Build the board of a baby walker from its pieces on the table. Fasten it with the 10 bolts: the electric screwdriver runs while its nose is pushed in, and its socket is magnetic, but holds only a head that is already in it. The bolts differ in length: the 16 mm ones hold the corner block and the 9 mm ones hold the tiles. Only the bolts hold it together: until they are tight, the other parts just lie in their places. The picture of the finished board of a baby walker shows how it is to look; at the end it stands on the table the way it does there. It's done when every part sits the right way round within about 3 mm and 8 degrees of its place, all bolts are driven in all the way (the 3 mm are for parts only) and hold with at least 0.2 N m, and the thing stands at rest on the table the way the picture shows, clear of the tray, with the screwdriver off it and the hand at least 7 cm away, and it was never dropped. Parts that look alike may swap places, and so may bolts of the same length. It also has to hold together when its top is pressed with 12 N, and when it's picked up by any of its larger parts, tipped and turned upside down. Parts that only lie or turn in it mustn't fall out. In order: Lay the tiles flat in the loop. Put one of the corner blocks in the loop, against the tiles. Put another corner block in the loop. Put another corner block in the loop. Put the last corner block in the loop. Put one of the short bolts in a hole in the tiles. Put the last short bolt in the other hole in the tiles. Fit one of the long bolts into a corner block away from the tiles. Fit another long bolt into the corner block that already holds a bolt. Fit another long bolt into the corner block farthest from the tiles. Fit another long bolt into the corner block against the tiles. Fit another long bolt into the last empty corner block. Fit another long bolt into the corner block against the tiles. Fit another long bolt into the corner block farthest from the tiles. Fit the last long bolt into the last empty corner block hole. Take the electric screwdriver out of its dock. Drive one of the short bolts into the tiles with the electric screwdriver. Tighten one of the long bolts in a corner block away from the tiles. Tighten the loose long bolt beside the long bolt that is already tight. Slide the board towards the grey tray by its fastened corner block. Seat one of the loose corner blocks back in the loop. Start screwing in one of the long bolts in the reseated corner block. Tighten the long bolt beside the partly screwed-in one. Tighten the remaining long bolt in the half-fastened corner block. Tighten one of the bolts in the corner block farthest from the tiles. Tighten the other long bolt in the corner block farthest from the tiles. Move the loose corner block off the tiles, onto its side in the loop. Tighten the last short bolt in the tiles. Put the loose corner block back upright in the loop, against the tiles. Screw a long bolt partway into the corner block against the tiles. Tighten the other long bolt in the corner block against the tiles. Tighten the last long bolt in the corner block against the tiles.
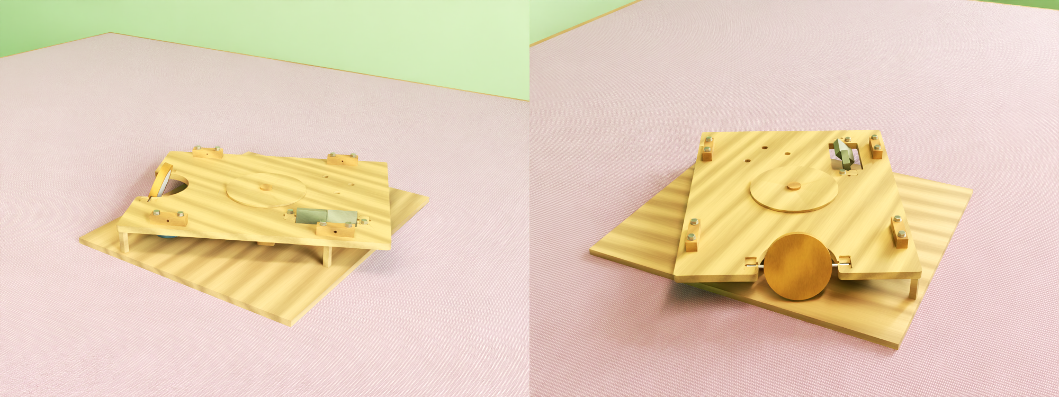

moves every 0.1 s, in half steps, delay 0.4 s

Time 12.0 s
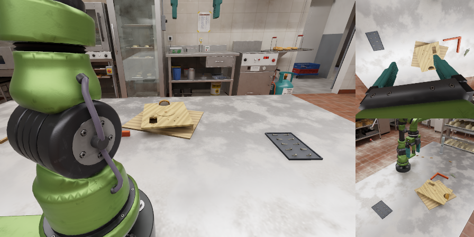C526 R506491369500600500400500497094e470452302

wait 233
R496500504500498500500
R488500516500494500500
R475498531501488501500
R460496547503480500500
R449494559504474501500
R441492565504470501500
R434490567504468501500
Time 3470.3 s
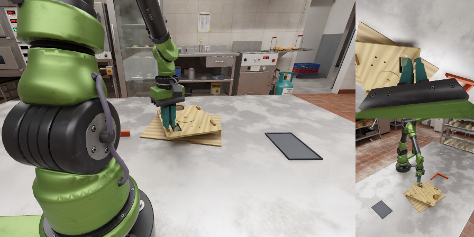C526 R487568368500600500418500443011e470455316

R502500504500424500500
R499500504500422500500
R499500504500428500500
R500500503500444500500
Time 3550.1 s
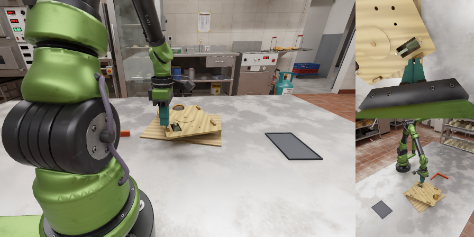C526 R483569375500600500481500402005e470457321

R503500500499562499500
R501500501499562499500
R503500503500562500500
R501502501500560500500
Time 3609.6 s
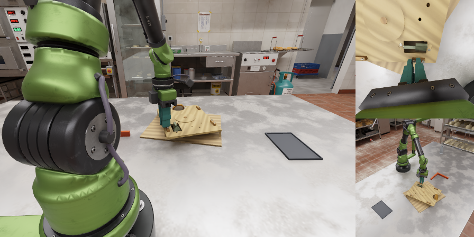C526 R483570374500600499545499411009e470458321

R500500500500522500500
R499500501500542500500
R500500503500562500500
R500500503500574500500e480502507
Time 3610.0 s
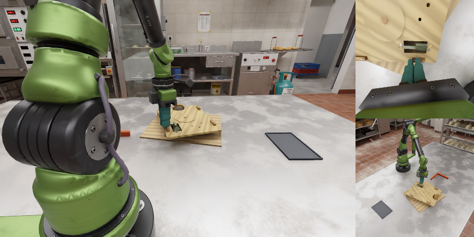C526 R483570374500600499545499411006e470458321

R502500504500578500500
R502500504499578499500
R503500503499578499500
R503500503501578499500
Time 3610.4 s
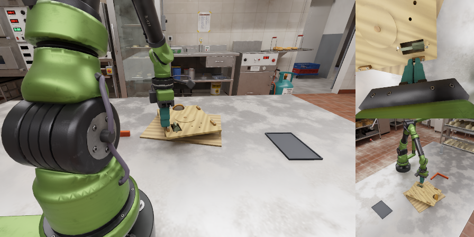C526 R483570375500600500518500402006e469458322

R503500503501578499500
R503500503500578500500
R504500504500578500500
R504500504500578500500
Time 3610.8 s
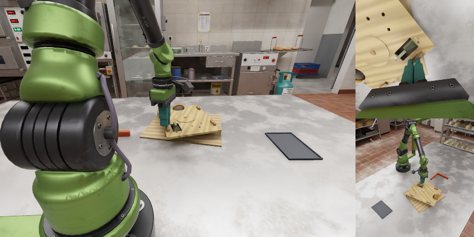C526 R483570376500600499461499408006e466458323

R506500503500578500500
R506500503500580500500
R504500501500578497500
R504500501500578497500
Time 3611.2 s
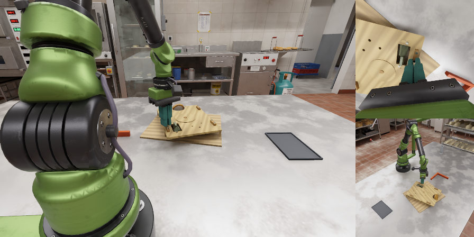C526 R484570376500600500417500444006e463459324

R503500500500578500500
R504500498500578500500
R504500498501578499500e475506507
R503500500501578499500
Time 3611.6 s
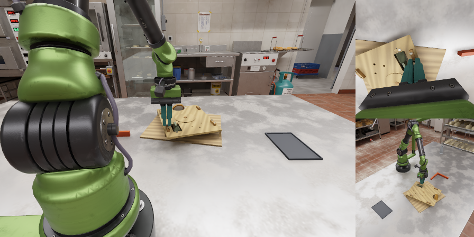C526 R485570376500600500400500499006e460459326

R503500500500578500500
R503500497500578500500
R503500497501578499500
R503500497501578499500
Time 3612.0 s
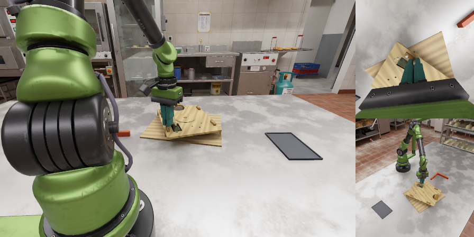C526 R486570376500600500416500554006e456460327

R503500497500578500500
R500500497500572500500
R500502497501556499500
R499502499501536499505
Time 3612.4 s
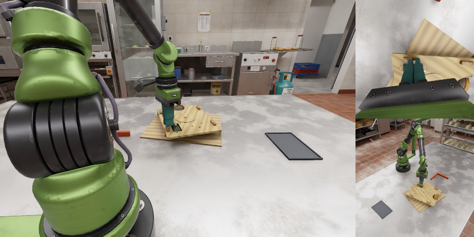C526 R486570375500600500459501591006e452462328

R500502500500518500500
hold
hold
hold
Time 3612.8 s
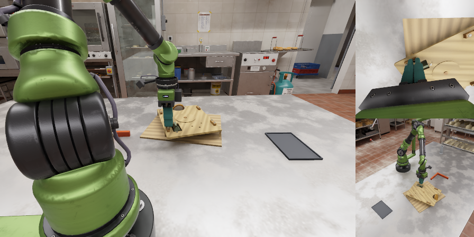C526 R486570375501600500509500600006e447463329

hold
R500500500500492500500
R499500501500476500500
R499498501500458500500
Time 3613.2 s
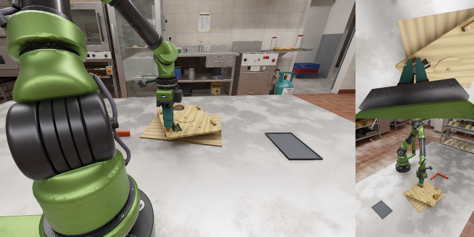C526 R486570375501600500517500599011e447464330

R500498503500438500500
R502500504500426500500
R500500506500422500500
R499500504500422500500
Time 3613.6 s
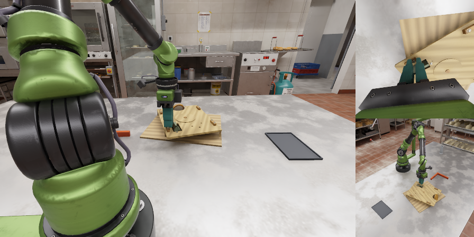C526 R486570375501600500509500600011e447463329

R497500503500422500500
R496500502500422500500
R496500502499422501500
R496500502499422501500e513498498
